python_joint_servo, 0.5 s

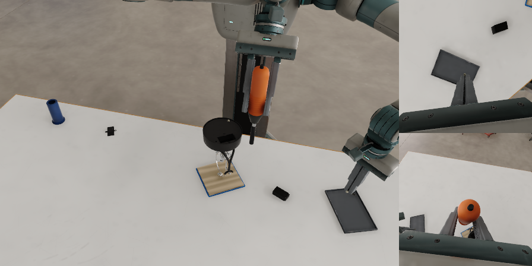R joints 107 6 -89 98 -108 91 -88, 651 90 1129, 57 0 -82, 0 -100 0, 36. L joints 72 61 -84 103 -97 81 5, 560 385 824, -3 -6 -100, -59 -80 7, 2. Torso joints 691. Base. Camera 1274 125 1626, -71 -19 -68, -26 97 -1
right.servo_j([1.874, 0.101, -1.561, 1.710, -1.877, 1.590, -1.540])
right.gripper.move(0.036)
left.servo_j([1.252, 1.065, -1.463, 1.796, -1.695, 1.419, 0.094])
left.gripper.move(0.002)
torso.move(0.691)
base.move(0.000, 0.000, 0.000)

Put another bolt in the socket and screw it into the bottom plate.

right.servo_j([1.874, 0.101, -1.561, 1.711, -1.877, 1.591, -1.539])
right.gripper.move(0.026)
left.servo_j([1.131, 1.081, -1.264, 1.772, -1.276, 1.060, -0.493])
left.gripper.move(0.000)
torso.move(0.692)
